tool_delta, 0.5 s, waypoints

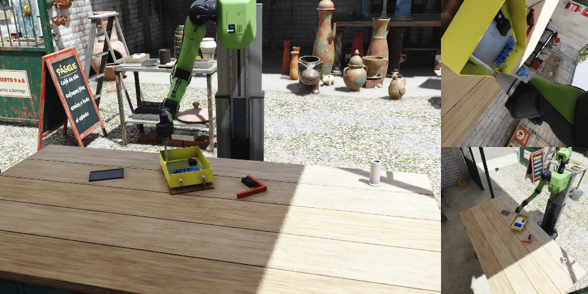R -305 645 1807, -69 15 -71, 73 18 -66, 0, tips 37 65 102, 19 35 72, 5 34 71, -9 30 67. Base. Camera 1590, -1 37 93, 100 3 0

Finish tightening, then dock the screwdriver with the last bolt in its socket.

R506501503500500500500t496507496i502510481m500508485r499512483 B500500500
